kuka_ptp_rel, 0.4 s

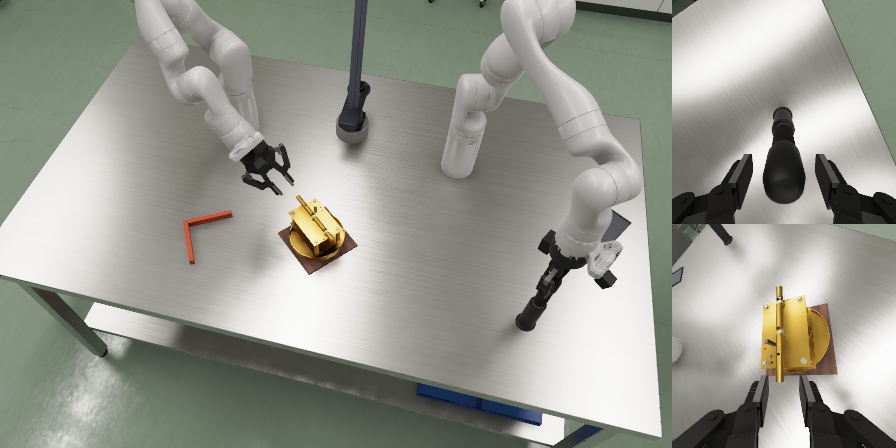R joints -37 32 -63 132 -19 14 42, 366 -96 170, 10 60 -79, 69 -62 -38, 30. L joints -13 29 21 87 -11 63 -24, 508 555 213, 4 3 -100, 87 -50 2, 60. Camera 1139 258 1235, -54 -15 -83, -25 97 -1

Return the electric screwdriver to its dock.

R: PTP_REL {A1 -2.35, A2 -12.62, A3 3.17, A4 -9.31, A5 6.79, A6 21.37, A7 -7.92}
L: PTP_REL {A1 0.22, A2 -2.27, A3 0.56, A4 -5.39, A5 1.06, A6 7.51, A7 -0.98}
